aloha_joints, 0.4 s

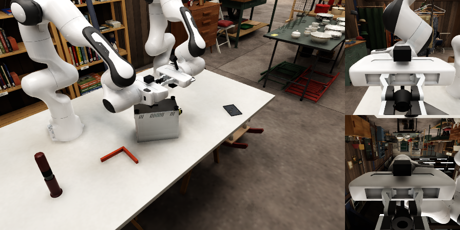R joints 0 -4 23 146 109 78 36, 449 -14 332, 0 100 1, -100 0 0, 24. L joints -11 -4 33 146 109 78 36, 449 14 331, -1 -100 0, -100 1 0, 18. Camera 1175 -676 847, -57 58 -58, 72 70 0
[-0.189, -0.070, 0.572, 2.541, 1.897, 1.370, 0.630, 0.22, -0.008, -0.067, 0.395, 2.544, 1.897, 1.359, 0.630, 0.30]

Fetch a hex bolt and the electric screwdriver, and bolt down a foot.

[-0.193, -0.073, 0.568, 2.545, 1.892, 1.376, 0.631, 0.40, -0.010, -0.069, 0.392, 2.544, 1.887, 1.361, 0.634, 0.27]
